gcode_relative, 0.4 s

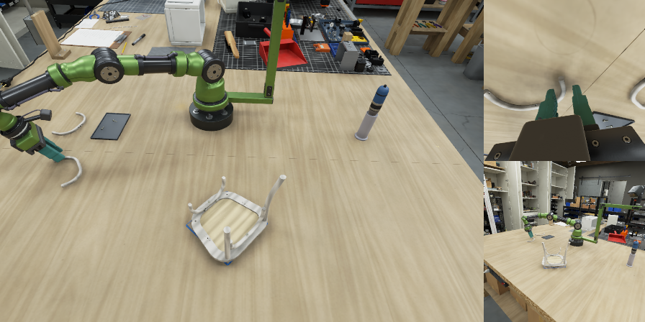R 254 -471 29, -20 28 -94, -81 -59 0, 26. Camera 835 110 656, -68 1 -73, -2 100 3

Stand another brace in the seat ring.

G91 G1 X-1.4 Y2.5 Z-9.0
